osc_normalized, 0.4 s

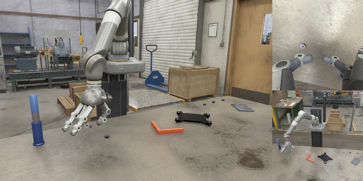R 553 -351 78, 2 -4 -100, 34 -94 4, 27, tips 0 -26 158, 30 125 157, 0 24 160, -30 125 157. Base. Camera 1361 -598 426, -85 48 -22, 49 87 0

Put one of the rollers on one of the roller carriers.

[-0.117, 0.353, -0.129, -0.005, -0.005, 0.027, 0.63, 0.000, 0.000, 0.000, 0.000, 0.000, 0.000, 0.000, 0.000, 0.000, 0.000, 0.000, 0.000, 0.000, 0.000, 0.000]
